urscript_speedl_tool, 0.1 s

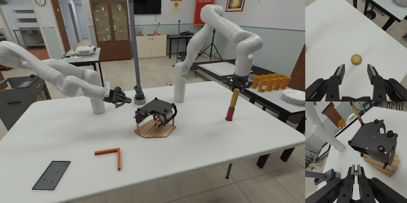R -157 445 820, 80 46 37, 6 56 -83, 6. L 516 395 873, 25 87 43, 86 0 -50, 55. Camera 1410, -1 49 87, 100 1 0

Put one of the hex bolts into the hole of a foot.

speedl(in_tool([0.072, -0.070, 0.123, 0.17, 0.25, -0.60]), a=5) # right
rq_move(254) # right
speedl(in_tool([0.000, 0.000, 0.000, 0.00, 0.00, 0.00]), a=5) # left
rq_move(92) # left
